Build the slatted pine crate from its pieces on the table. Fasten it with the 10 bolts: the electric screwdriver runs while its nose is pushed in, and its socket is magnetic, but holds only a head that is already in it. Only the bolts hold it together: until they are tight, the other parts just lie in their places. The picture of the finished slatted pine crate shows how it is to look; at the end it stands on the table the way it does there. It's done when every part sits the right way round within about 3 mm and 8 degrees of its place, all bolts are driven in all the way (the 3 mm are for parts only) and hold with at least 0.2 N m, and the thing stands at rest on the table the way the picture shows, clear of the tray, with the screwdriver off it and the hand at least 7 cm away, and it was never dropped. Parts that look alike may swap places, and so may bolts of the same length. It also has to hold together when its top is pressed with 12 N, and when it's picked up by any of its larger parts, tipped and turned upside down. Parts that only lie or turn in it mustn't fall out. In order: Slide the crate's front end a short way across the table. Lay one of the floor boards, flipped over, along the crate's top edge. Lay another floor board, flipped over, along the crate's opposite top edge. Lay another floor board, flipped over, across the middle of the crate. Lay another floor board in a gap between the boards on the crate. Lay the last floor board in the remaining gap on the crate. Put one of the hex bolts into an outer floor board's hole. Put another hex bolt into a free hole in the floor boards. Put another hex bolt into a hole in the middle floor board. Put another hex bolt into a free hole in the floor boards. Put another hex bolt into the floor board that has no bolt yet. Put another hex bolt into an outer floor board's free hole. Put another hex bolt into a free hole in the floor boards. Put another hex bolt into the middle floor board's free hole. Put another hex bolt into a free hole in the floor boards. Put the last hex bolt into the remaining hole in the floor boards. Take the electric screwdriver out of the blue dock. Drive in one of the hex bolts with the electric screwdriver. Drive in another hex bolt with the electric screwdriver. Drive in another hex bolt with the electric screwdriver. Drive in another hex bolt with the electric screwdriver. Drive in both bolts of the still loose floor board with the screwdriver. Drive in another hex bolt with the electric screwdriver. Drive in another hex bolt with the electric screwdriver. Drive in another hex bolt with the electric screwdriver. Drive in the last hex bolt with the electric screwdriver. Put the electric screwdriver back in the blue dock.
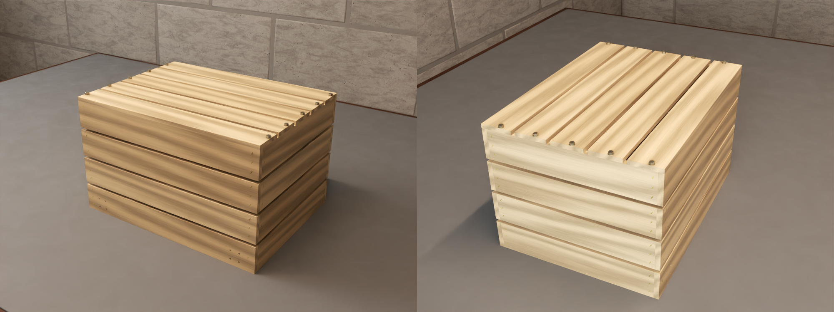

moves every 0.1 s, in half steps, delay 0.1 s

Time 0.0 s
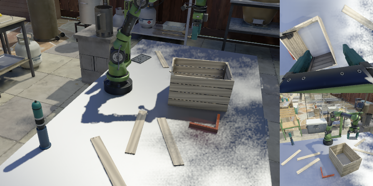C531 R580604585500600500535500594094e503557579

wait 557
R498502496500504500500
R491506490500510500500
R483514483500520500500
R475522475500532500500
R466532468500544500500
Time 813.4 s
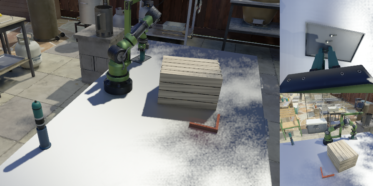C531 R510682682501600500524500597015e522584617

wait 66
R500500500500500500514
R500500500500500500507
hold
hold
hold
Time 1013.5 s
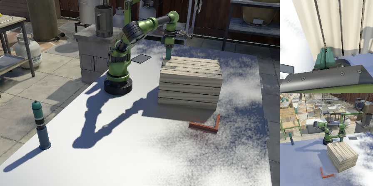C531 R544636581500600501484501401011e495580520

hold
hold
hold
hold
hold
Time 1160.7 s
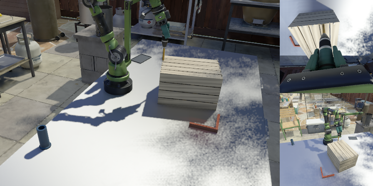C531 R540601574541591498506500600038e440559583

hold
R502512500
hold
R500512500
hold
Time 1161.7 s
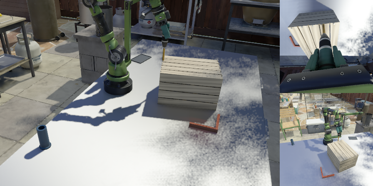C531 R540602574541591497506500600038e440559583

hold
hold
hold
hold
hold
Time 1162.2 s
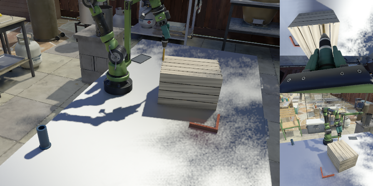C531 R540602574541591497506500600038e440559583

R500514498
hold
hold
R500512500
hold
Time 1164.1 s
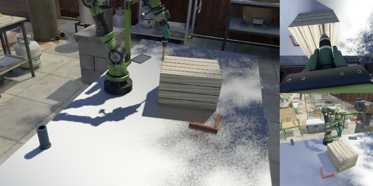C531 R540601574541591497506500600038e440559583

R500474500
R500476500
R500482508
R501490516
R504496528
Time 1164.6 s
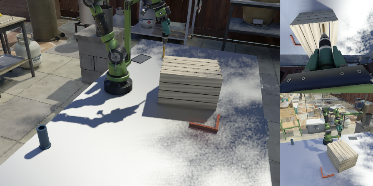C531 R540596575541591497506500600038e441559583

R506498538
R506500540
R504500536
R501500526
R501502514
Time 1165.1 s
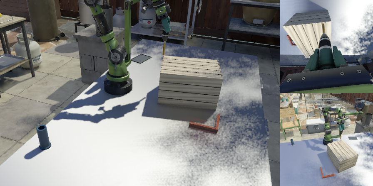C531 R541596585541591497506500600038e442559584

hold
hold
R500498500
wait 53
R504498502
hold
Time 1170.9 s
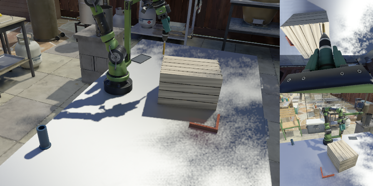C531 R542597586541591497506500600038e442559584

hold
R500498500
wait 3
R500498500
hold
hold
R500502500
R500508500
R500508500
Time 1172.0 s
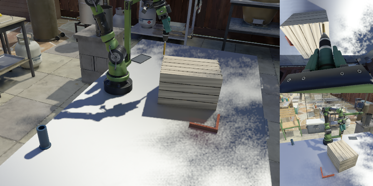C531 R542598586541591497506500600038e442558584

R498506500
R498506500
R500506500
R500506500
R500508500
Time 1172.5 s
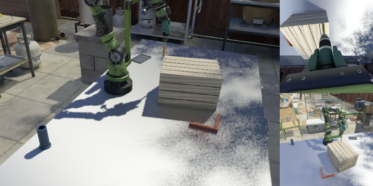C531 R542599586541591497506500600038e442559584

R500510500
R500510500
R500510500
R500510500
R500510500
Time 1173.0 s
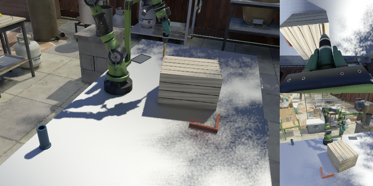C531 R542600586541591497506500600038e442559584

R500510500
R500512500
hold
hold
R500512500
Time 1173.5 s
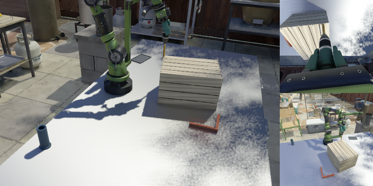C531 R542601586541591497506500600038e442559584

hold
hold
hold
hold
R500512500
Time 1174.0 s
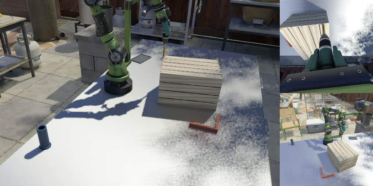C531 R542601586541591497506500600038e442559584

hold
hold
R500512500
hold
R500514500
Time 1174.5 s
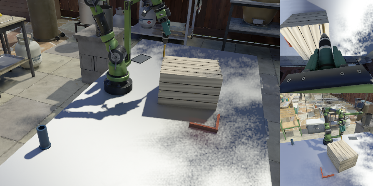C531 R542601586541591497506500600038e442559584

hold
hold
R500512500
hold
hold
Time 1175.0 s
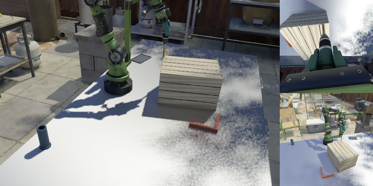C531 R542601586541591497506500600038e442559584

R500514500
hold
hold
hold
hold
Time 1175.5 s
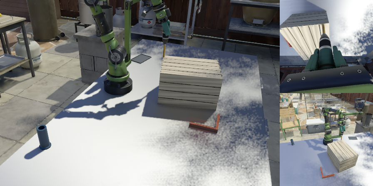C531 R542601586541591497506500600038e442559584

hold
hold
hold
hold
hold
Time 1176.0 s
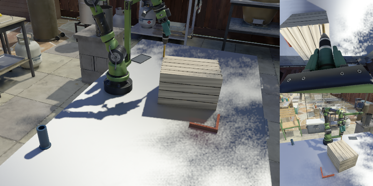C531 R542602586541591497506500600038e442559584

R500512500
hold
R500514500
hold
hold
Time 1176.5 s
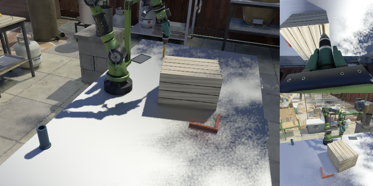C531 R542602586541591497506500600038e442559584

hold
hold
hold
hold
Re499498486
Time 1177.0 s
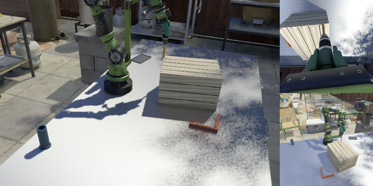C531 R542602586541591497506500600038e442559584

hold
hold
hold
hold
hold
hold
hold
R500514500
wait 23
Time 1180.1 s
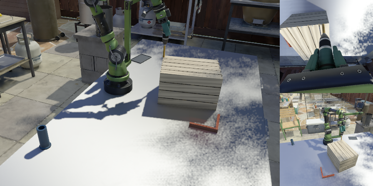C531 R542602586541591497506500600038e442559582

hold
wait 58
R500512500
R500504498
R500496498
R500486498
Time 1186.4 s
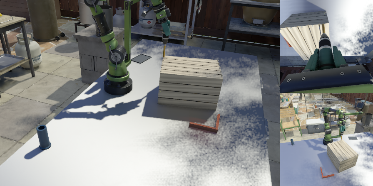C531 R542601586541591498506500600038e442559582

R500480498
R500472498
R500476498
R504478500
R510478499
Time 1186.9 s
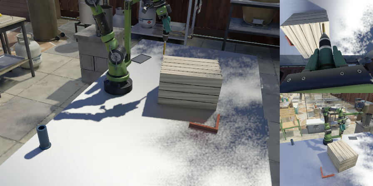C531 R543596585541591497506500600038e443558582

R526478499500504500500
R544476498500506500500
R568478496500508500500
R588482495500508498500
R600488494500510498500
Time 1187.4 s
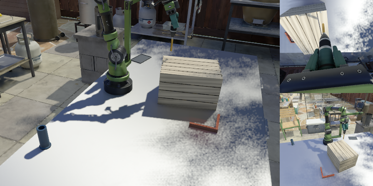C531 R557590585540592495512500599038e458553581

R606492494502510498500
R608496490502512498500
R605496486500512498500
R601496486500510498500
R599496484500510498500
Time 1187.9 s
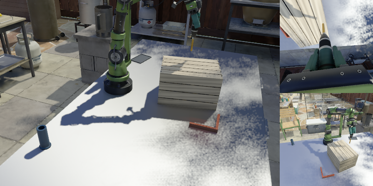C531 R585589582539591491522500597038e488553576

R599496482500510498500
R597496479500512498500
R589504477500510498500
R579514478500508498500
R561518481500506498500
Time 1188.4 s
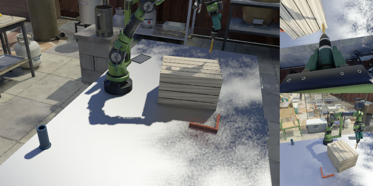C531 R610591577539591488532499595038e515564574

R543520486500506498500
R526518491
R510514497
R502506498
hold
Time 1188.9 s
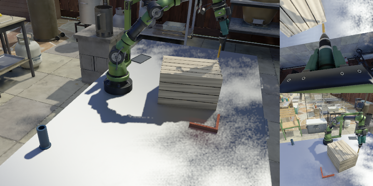C531 R617596575539591487534499594038e521568574

hold
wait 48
R500500500
R500502500
R500504500
R500504502
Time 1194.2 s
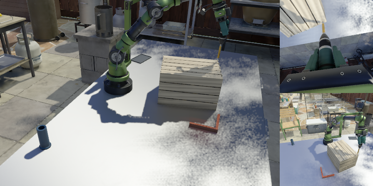C531 R617596575539591487534499594038e521568574

R500504502
hold
R500498500
hold
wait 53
R500502500
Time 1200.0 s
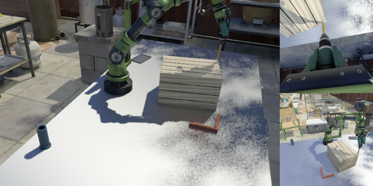C531 R617597575539591487534499594038e521568574

R500506502
R500510502498500500500
R498510500
R498510500
R500510500
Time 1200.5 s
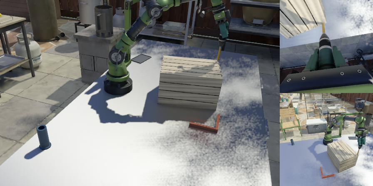C531 R617599575539591486534500594038e520567574

R500514500
R500514500
R502514500
hold
R500512498
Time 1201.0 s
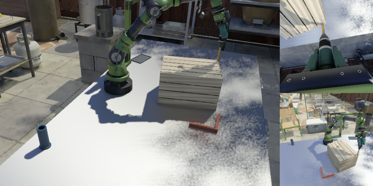C531 R617600576540591486534500594038e519567574

R500514498
R502514498
R502514496
R500514500
R498518500
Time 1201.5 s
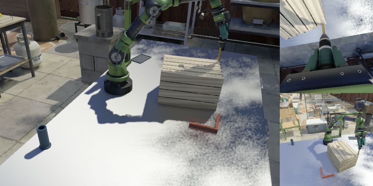C531 R617601576540591486534500594039e519566574

hold
hold
hold
hold
hold
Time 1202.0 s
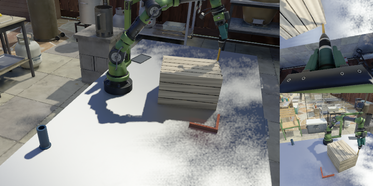C531 R617601576540591486534499594039e519566574

hold
hold
R500518498
hold
hold
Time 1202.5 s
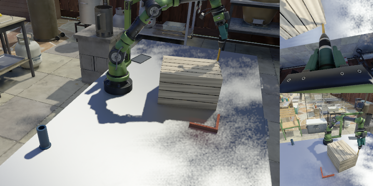C531 R617601576540590486534499594039e518566574

hold
hold
R500518498
hold
hold
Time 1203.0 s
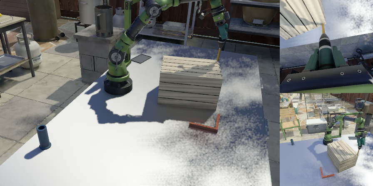C531 R617601576541590486534499594039e518566573

hold
hold
hold
hold
R502518498
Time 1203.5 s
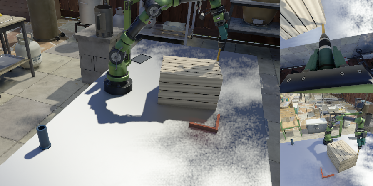C531 R617601576540590486534499594039e518566573

hold
hold
hold
hold
hold
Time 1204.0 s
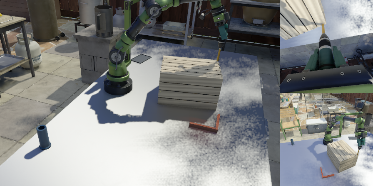C531 R617602576540591486534499594039e519566574

hold
R500516498
R500518498
hold
hold
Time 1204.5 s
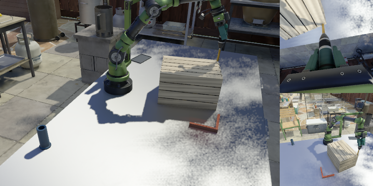C531 R617602576540590486534499594039e518566573

hold
hold
R500518498
hold
hold
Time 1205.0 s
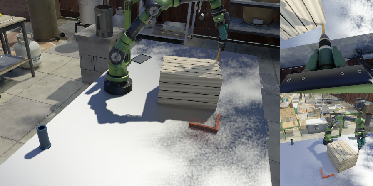C531 R617602576540590486534499594039e518566573

hold
hold
hold
hold
hold
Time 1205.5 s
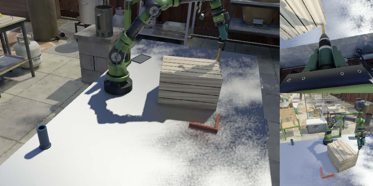C531 R617602576540590487534499594039e518566573

hold
Re502500538
hold
hold
hold
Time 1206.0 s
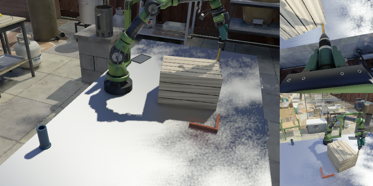C531 R617602576540590486534499594039e518565578

hold
R502510500
R502500502
R502490502
R500484502
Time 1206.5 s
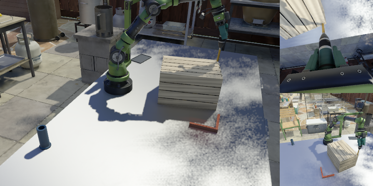C531 R617601576539591486534500594039e519566578

R500476500
R500470500
R500476494
R497490484
R494496468
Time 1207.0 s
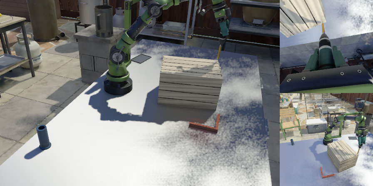C531 R617596574539591486534500594039e520567578

R492496458
R490498457
R492500464
R495500476
R497502488
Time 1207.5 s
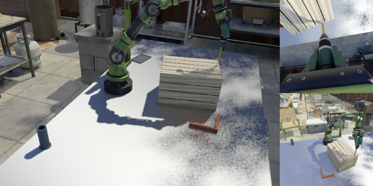C531 R615596565539591486534500594039e518566574

hold
hold
hold
R500498500
hold
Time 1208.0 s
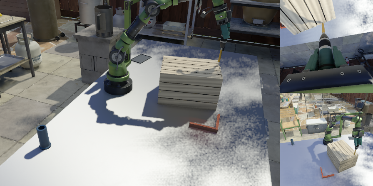C531 R615597564539591486534500594039e518566574

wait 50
R500504498
R500508496502500500500
R500508498
R500508500
R500508500
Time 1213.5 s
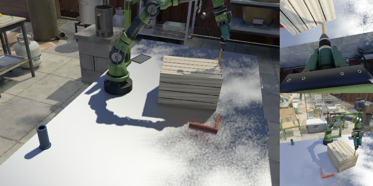C531 R615599564539591487534499594039e518565574

R500506500
R500508500
R500510500
R500512500
R500512500
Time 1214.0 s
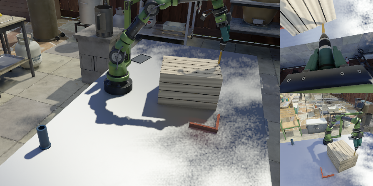C531 R615600564540591487534499594039e517565574

R500512500
R500512500
R500512500
R500512500
R500514500
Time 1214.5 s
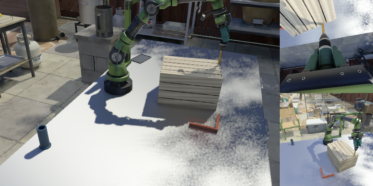C531 R615601564540591487534499594039e516565574

hold
hold
R502514500
hold
hold
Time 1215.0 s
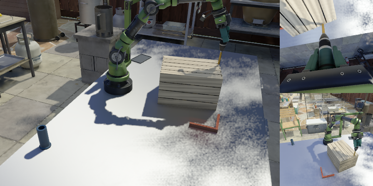C531 R615601564540591487534499594039e516565574

hold
hold
hold
R500514500
hold
